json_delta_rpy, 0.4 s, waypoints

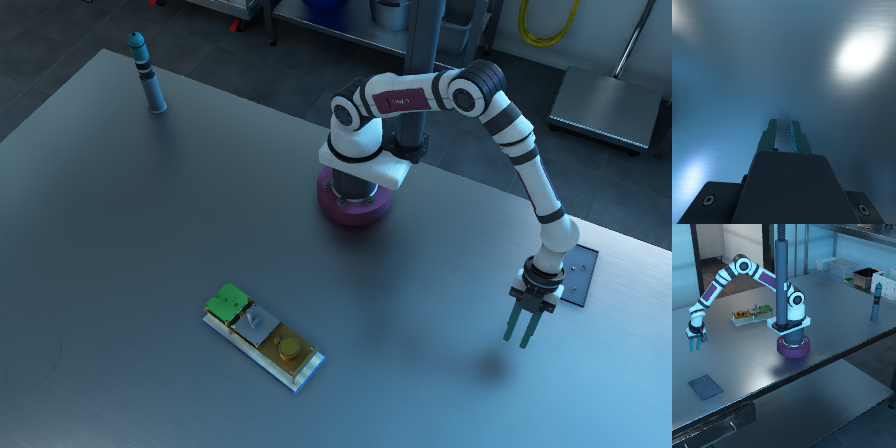R 213 436 60, 36 3 -93, -8 -99 -7, 20. Camera 804 348 1128, -52 -25 -82, -44 90 0

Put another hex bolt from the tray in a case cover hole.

{"arm": {"position": {"x": -98.0, "y": 53.9, "z": -9.8}, "rotation": {"roll": 5.1, "pitch": 14.3, "yaw": -25.5}}}
